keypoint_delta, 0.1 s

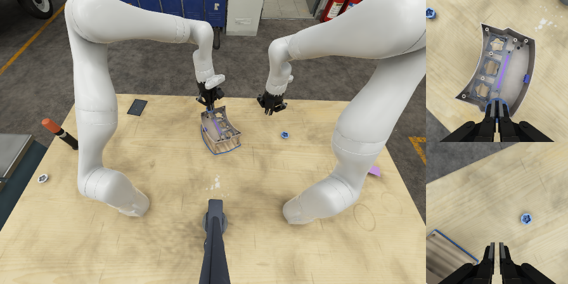R 255 638 545, 10 99 6, 88 -6 -48, 8. L -11 640 578, 13 98 -16, -77 0 -64, 3. Camera 810, 0 86 51, 100 0 0

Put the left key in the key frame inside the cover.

R533511493504499508507499496 L534508505506501504499501499
